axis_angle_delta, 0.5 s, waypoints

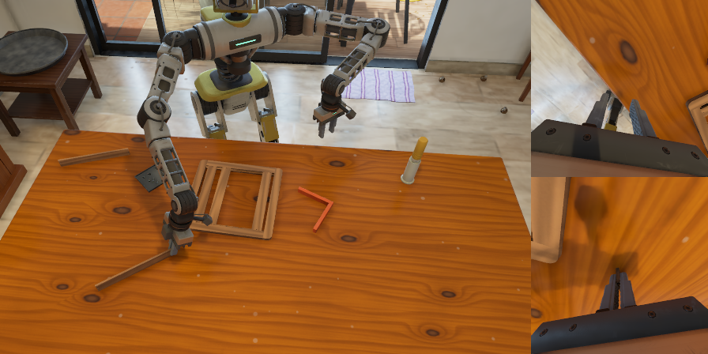R 576 -456 25, 4 -34 -94, 99 11 0, 5. L 383 197 101, 0 0 -100, 18 -98 0, 38. Base. Camera 1299 -472 1171, -58 27 -77, 42 91 0

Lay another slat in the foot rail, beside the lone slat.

right position: -0.1 -0.1 3.0; rotation: -0.93 -0.11 -0.36 0.1; gripper: 0.0
base: 0.0 0.0 0.0
